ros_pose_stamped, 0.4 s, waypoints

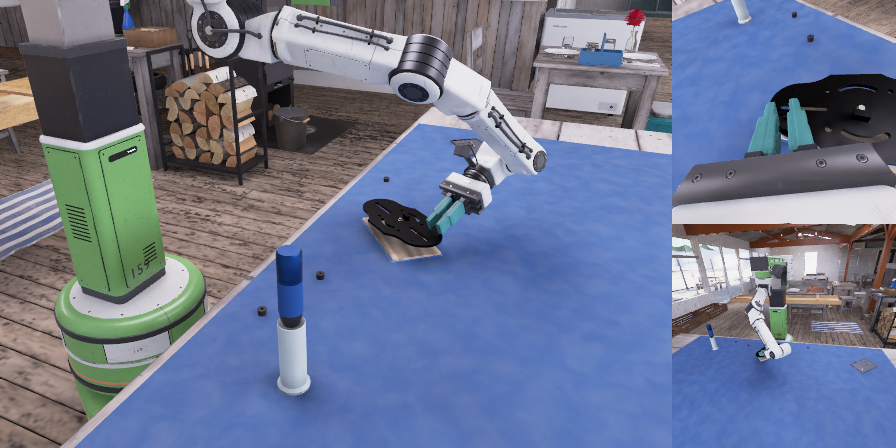R 744 84 66, -37 -82 -45, -91 41 0, 15. Base. Camera 951 -876 557, -37 81 -46, 91 41 0
pose: {position: {x: 0.7442, y: 0.0837, z: 0.0662}, orientation: {x: 0.460, y: -0.715, z: 0.285, w: 0.442}}
gripper: {position: 0.0150}
base: {forward: 0.0000, left: 0.0000, turn_left: 0.000}

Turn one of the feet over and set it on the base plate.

pose: {position: {x: 0.7442, y: 0.0843, z: 0.0641}, orientation: {x: 0.461, y: -0.715, z: 0.285, w: 0.442}}
gripper: {position: 0.0124}
base: {forward: 0.0000, left: -0.0001, turn_left: 0.000}
